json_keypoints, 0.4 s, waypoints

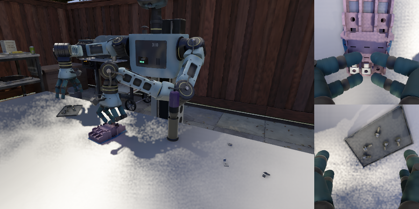R 401 -331 90, 0 0 -100, 99 17 0, 112, tips 19 -66 131, 19 66 131, -19 66 131, -19 -66 131. L 494 42 37, 7 1 -100, -9 -100 -1, 10, tips 19 13 109, 19 -13 109, -19 -13 109, -19 14 110. Base. Camera 1003 543 375, -82 -46 -34, -49 87 1
{"right": {"points": [400.9, -331.2, 210.5, 336.4, -342.2, 90.3, 466.2, -319.7, 90.7], "thumb": [18.6, -65.9, 131.1], "index": [18.6, 65.8, 131.2], "middle": [-18.6, 65.8, 131.2], "ring": [-18.6, -65.8, 131.2]}, "left": {"points": [485.2, 41.1, 156.6, 492.4, 26.9, 36.7, 495.2, 56.6, 37.1], "thumb": [18.6, 12.5, 108.6], "index": [18.6, -13.4, 108.8], "middle": [-18.6, -13.2, 108.7], "ring": [-18.6, 14.4, 109.9]}, "base": [0.0, 0.0, 0.000]}

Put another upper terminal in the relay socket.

{"right": {"points": [400.7, -330.8, 210.6, 336.3, -342.1, 90.4, 466.0, -319.6, 90.9], "thumb": [18.6, -65.8, 131.2], "index": [18.6, 65.7, 131.2], "middle": [-18.6, 65.7, 131.2], "ring": [-18.6, -65.7, 131.2]}, "left": {"points": [488.2, 56.4, 232.7, 494.6, 39.8, 112.7, 499.5, 74.1, 113.3], "thumb": [18.6, 15.5, 108.6], "index": [18.6, -15.4, 108.8], "middle": [-18.6, -15.2, 108.7], "ring": [-18.6, 15.4, 108.9]}, "base": [0.0, 0.1, 0.000]}
